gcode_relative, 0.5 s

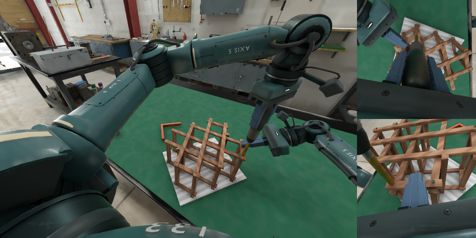R 523 22 186, -36 82 -45, 91 40 0, 0. L 472 16 336, 1 -1 -100, -86 50 -1, 35. Base. Head 34 38. Camera 100 48 572, 66 44 -61, 55 -83 0

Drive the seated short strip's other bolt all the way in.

T2 G91 G1 X0.5 Y-0.6 Z-1.1 A0.0 B0.0 C0.0 S0.4
